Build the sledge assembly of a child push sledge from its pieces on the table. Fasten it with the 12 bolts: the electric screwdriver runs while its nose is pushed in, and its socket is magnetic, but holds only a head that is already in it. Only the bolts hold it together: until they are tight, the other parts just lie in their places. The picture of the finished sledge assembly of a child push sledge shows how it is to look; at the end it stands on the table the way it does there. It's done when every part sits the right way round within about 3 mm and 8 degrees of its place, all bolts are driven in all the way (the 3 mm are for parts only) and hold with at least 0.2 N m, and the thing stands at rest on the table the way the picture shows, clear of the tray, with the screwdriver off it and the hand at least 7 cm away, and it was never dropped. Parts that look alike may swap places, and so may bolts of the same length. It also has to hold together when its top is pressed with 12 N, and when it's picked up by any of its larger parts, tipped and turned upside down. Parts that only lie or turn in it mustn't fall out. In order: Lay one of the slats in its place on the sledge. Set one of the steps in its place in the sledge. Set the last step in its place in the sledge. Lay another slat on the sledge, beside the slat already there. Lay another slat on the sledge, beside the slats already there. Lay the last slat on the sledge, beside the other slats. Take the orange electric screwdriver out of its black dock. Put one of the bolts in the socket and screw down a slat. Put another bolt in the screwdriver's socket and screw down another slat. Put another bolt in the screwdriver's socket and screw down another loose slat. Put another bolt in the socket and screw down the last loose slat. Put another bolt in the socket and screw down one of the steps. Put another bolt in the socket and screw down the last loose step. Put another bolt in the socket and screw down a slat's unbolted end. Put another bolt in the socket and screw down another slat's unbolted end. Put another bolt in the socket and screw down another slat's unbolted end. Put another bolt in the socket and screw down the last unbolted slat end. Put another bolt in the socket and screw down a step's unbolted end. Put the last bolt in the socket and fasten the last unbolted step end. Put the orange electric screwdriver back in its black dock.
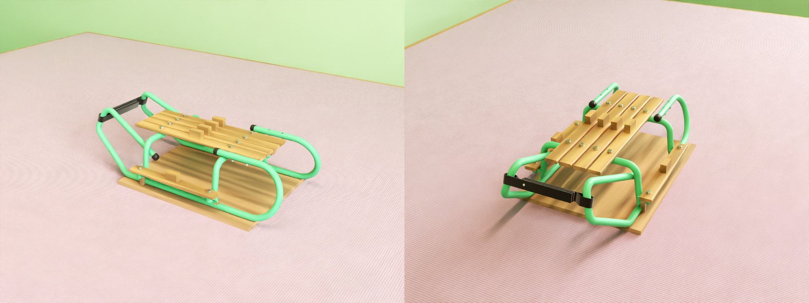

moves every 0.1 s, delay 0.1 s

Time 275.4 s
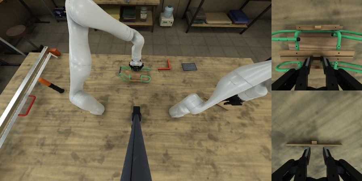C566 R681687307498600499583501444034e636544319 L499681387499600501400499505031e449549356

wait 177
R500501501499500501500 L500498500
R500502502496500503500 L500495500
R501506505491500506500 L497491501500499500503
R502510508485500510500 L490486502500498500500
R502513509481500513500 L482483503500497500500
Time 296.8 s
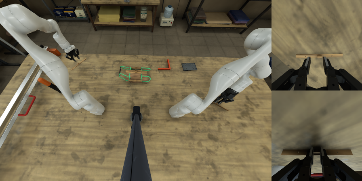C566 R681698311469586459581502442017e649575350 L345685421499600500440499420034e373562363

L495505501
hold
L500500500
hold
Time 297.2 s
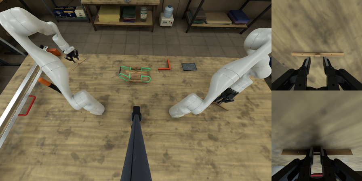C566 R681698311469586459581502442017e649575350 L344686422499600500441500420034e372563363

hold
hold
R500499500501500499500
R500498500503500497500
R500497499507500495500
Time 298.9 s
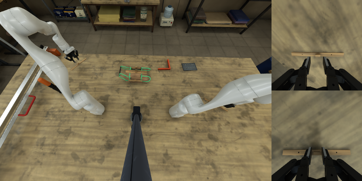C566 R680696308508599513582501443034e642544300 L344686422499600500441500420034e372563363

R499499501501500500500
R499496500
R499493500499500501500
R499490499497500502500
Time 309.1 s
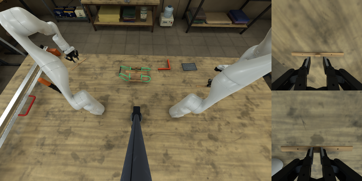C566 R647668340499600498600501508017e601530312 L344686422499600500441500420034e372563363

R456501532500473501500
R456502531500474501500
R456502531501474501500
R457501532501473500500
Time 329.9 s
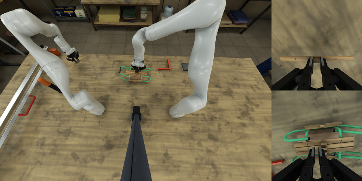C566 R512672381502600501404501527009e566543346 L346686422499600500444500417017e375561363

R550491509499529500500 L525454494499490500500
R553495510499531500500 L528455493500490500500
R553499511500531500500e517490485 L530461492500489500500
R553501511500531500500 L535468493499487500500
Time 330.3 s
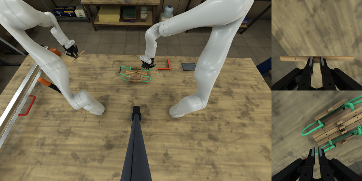C566 R536669384502600500428501569009e575538339 L358665419499600500459500409017e386549355

R552500511500531500500 L541478493499485500500
R552500511500531500500 L546487491499483500500e536483491
R551500511500529500500 L549494490500482500500
R551502510499529500500 L549497491500481500500
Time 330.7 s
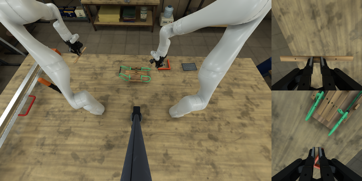C566 R558669388501600499465501594009e581536336 L377658415499600499482499402017e400542351

R550501511500528499500 L546499491500481500500
R548501511500527499500 L546499491500482499500e528491491
R547501511500527500500 L547498491500483499500e535492491
R548500512500529500500 L548500491500482500500e542494493
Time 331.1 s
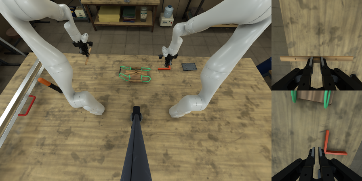C566 R575669392501600499501501600009e587536336 L395658412499600499506499400017e413538347

R551498511500530500500 L550502491500480500500e546496493
R551499510500531499500 L551501492500480500500e547498492
R551500509500531499500 L551499492500480500500e547500490
R551500510500531500500 L552500490499480500500e548502489
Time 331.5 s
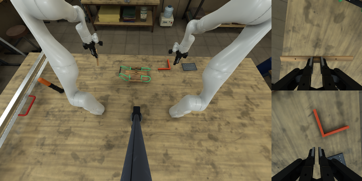C566 R596669396501600498544501590009e592537338 L416658408499600499535499406017e432537343

R554498512500531500500 L554500488499480501500e549504486
R551500511500529500500 L551500489500481501500e547505485
R547502510500526499500 L547497491500483500500e538504484
R543506509500524499500 L544498490500483500500
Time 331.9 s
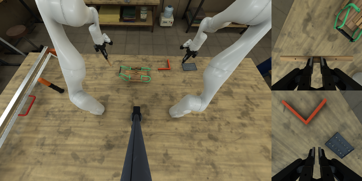C566 R619669400500600498581501559009e598541343 L440657403499600499563499422017e450539337

R539511507500523500500 L544501490500483500500
R537517506500522500500 L544504489500483500500
R534523506500520500500 L544502490500484500500e524506487
R533528505500518499500 L546500491500484500500
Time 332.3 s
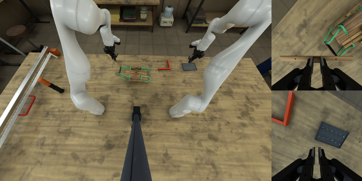C566 R633674403499600498594502533009e604547351 L457658400499600499579500438017e460540331

R529530504501516499500 L547500492500483500500
R524529504501514499500 L547502492500482500500
R517525504501510500500 L549505492500482499500e528513489
R510518503500506500500 L549511491500482499500
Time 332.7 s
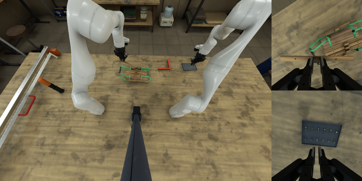C566 R644687405499600498599501510009e610555359 L479659396500600499593500463017e471544326

R506511501500504500500 L547517490500482500500
R501505502 L545522491500483500500
R500502501 L538525492500485500500
L529524495500489499500
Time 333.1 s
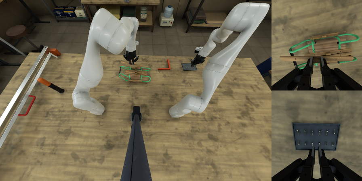C566 R646690406499600498600502506009e612557360 L498667392499600499599501487017e484553323

L519520497500493499500
L511513499500496499500e511510500
L505507500
hold
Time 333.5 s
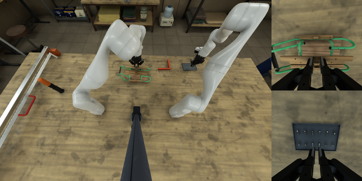C566 R646691406499600498600501507009e612557360 L504674392500600498600500495017e489557323

hold
hold
L500500500
hold
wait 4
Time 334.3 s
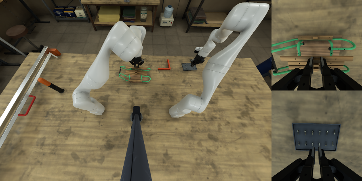C566 R646691406499600498600501507009e612557360 L504674392500600498600500495017e489557323

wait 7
L499502500
L499505500
L499508500
L499509500
L499510500
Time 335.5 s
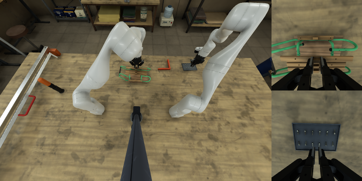C566 R646691406499600498600501507009e612557360 L503677392500600498600500494017e490558324

L499510500
L499508500
L499505500
L500503500
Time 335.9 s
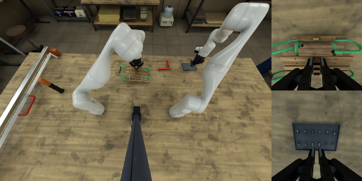C566 R646691406499600498600501507009e612557360 L503680392500600498600500495017e490559325

L500502500
L500502500
hold
hold
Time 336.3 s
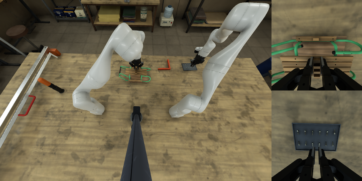C566 R646691406499600498600501507009e612557360 L503681392500600498600500495017e491560325

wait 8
L501500500
hold
hold
L500500499
hold
hold
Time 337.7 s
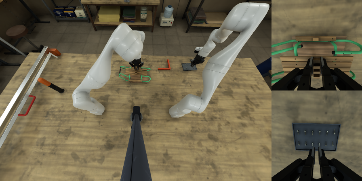C566 R646691406499600498600501507009e612557360 L503681392500600498600500495017e491560325

hold
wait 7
L500500501
hold
hold
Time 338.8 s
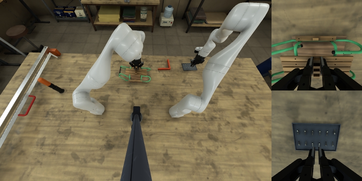C566 R646691406499600498600502507009e612557360 L503681392500600498600500495017e491560325

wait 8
L500501500500500500515
L500501500500500500514
hold
L500500500
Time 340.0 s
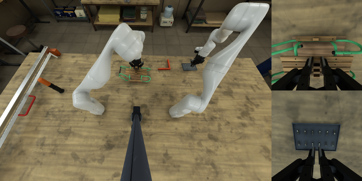C566 R646691406499600498600501507009e612557360 L503681392500600498600500495032e491560325

hold
hold
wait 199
L500498500
L500494500500500500531
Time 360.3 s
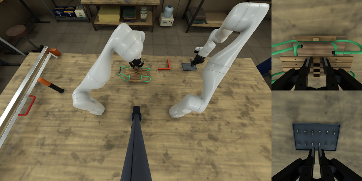C566 R646691406499600498600501507009e612557360 L503681392500600498600500495031e491560325

L496487501
L491481501500501500500
L481476502500502500500
L472471503500503500500
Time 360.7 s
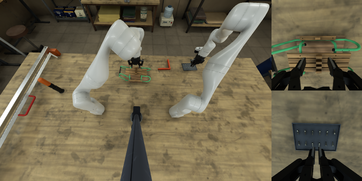C566 R646691406499600498600502507009e612557360 L497672392500600499600500492062e486555324

L463470504500504500500e476480498
L459470503499505500500
L455476502499505501500
L453482501500506501500
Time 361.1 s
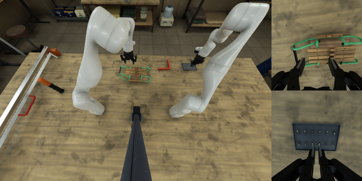C566 R646691406499600498600502507009e612557360 L482661394500600498599499486062e475546324

L450491497500506501500
L447495494500506500500e473485500
L446498491499506500500
L446497491499506500500
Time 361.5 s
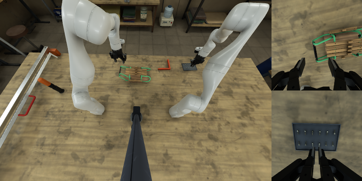C566 R646691406499600498600502507009e612557360 L460658391500600498597499477062e463539324

L447497492500506501500
L446496492500506501500e475490500
L446497492500506501500
L446499491500506500500
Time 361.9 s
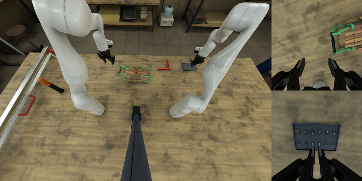C566 R646691406499600498600502507009e612557360 L435657387500600498594499467062e451534324

L447499490499507500500
L447497491499507501500
L447495489500506501500e480496502
L447495485500506501500
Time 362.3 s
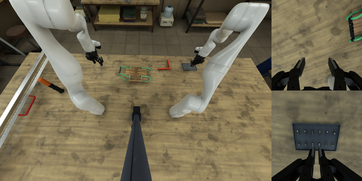C566 R646691406499600498600502507009e612557360 L412656383500600497591499458062e440532326

L448494482500506501500
L449492482500506501500
L450490480500505500500
L451489479499505500500
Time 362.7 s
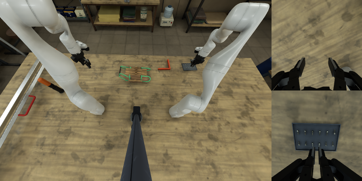C566 R646691406499600498600502507009e612557360 L391652375500600497587499450062e430530324

L452490480499506501500e486499501
L453491482500506501500
L453490482500506501500
L452489482499506501500
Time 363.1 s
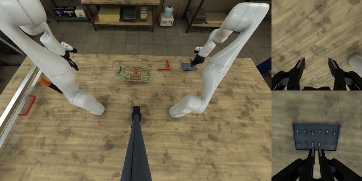C566 R646691406499600498600502507009e612557360 L371648367499600498582500442062e424529324

L450489482499506500500
L449489481499506500500e482506519
L449490479500505500500
L452492476500505500500
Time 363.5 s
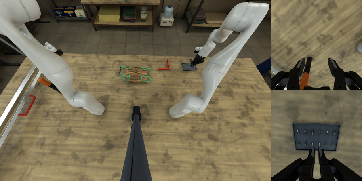C566 R646691406499600498600501507009e612557360 L349643358499600497577499436062e416531331

L454493473500505501500
L457492472500506501500e477505510
L459492473500505501500
L463492476499504500500
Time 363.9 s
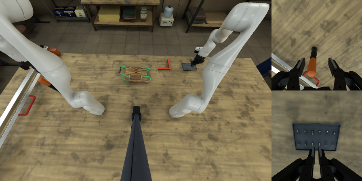C566 R646691406499600498600502507009e612557360 L331640347498600497571499430062e405533335

L471493480499503500500
L482496486500503500500
L491498492
hold
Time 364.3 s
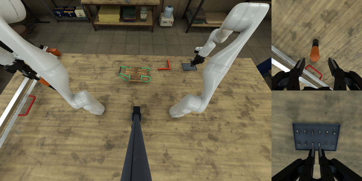C566 R646691406499600498600502507009e612557360 L324638342498600497569499427062e399535336

hold
L500500500
hold
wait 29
L499503500500499500500
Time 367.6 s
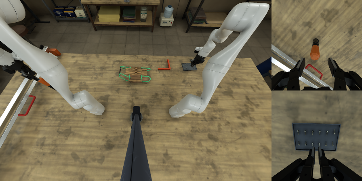C566 R646691406499600498600501507009e612557360 L324638342498600497569499428062e399535336

L497508500500497500500
L497514500500496500500
L497518500500495500500
L496521500500495500500
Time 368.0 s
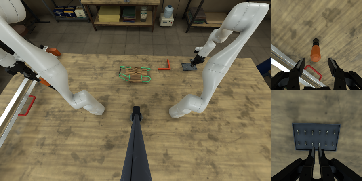C566 R646691406499600498600501507009e612557360 L323645342499600497573499432062e397536338

L497523501500496500500
L499523500
L500522500e496506509
L500519498
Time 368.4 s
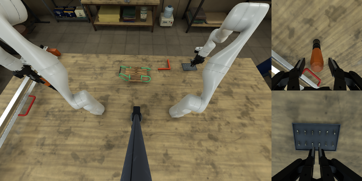C566 R646691406499600498600501507009e612557360 L323653342499600496575499434062e393539343

L501517499500500501460
L500513499500500501460
L500510500500500500460
L499505500500500500460
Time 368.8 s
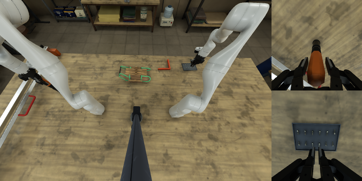C566 R646691406499600498600502507009e612557360 L322659342498600496575499434033e391541345

L500503500500500500490
L500503500500500500490
L500503500500500500490
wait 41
L500502500
L500499500
L500494500
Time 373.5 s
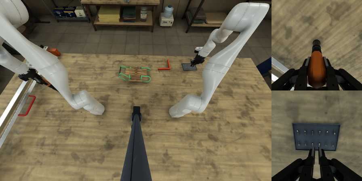C566 R646691406499600498600501507009e612557360 L322659342498600497575499434033e391541344

L500486501
L500475501
L500466501e511492491
L501461500
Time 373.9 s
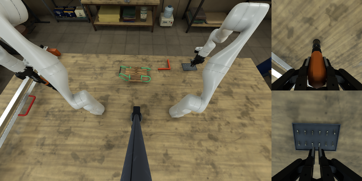C566 R646690406499600498600501507009e612557360 L323650342498600497575499434033e394538341

L502458500
L507462503500500499500
L515469509501501498500
L525479516501501497500
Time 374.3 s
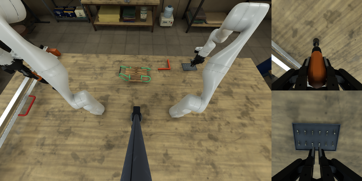C566 R646690406499600498600501507009e612557360 L327634344500600497575499434033e400534335

L534488524500501496500e519495496
L541495528500501495500
L545499528501501494500
L546499525501501495500
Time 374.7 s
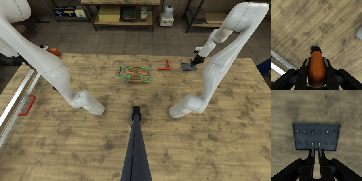C566 R646690406499600498600501507009e612557360 L344632355506600498574494433033e408532332

L548501525501501494500
L550500524501501494500e517496490
L552498521501501494500
L554497520501502494500
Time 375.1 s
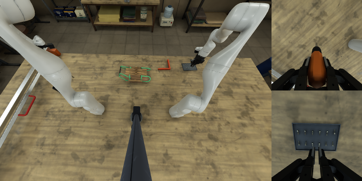C566 R646690406499600498600501507009e612557360 L363632363513599499572490432033e416530326

L554500518501502493500
L554503519501502493500
L553502520501502494500
L552500521501502494500
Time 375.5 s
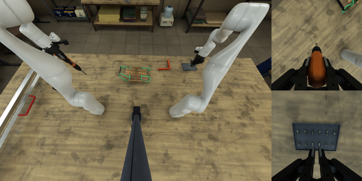C566 R646691406499600498600501507009e612557360 L389633372522597499569484429033e420528320

L551498522502502494500
L551497521501502494500e509500499
L552496519501501493500
L553497519501502493500
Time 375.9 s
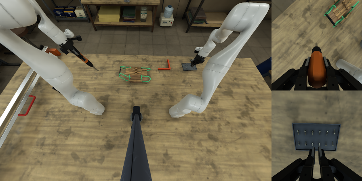C566 R646691406499600498600501507009e612557360 L411633381531595500566479428033e423528319

L554498519501502494500
L555498519501502494500
L555499517501502494500
L555499514501502493500
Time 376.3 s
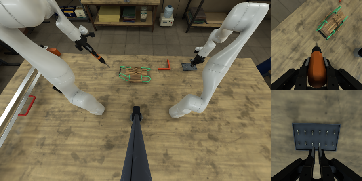C566 R646691406499600498600501507009e612557360 L434632388538592500561474425033e426528320

L555500512501502493500e511502505
L554499510502502493500
L554500508502503494500
L554500507501503493500
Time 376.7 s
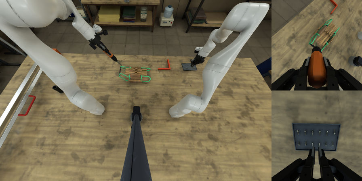C566 R646691406499600498600501507009e612557360 L454633391546589500557471423033e430529322

L554499507501503493500
L554497508501502493500
L555496509501502494500e515505508
L554496510501503494500
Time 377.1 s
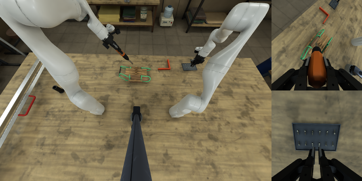C566 R646691406499600498600501507009e612557360 L480632395554584498550466421033e435531325

L552496511502503493500
L551499510502503493500
L551504508501503493500
L551510506501503494500e521511515
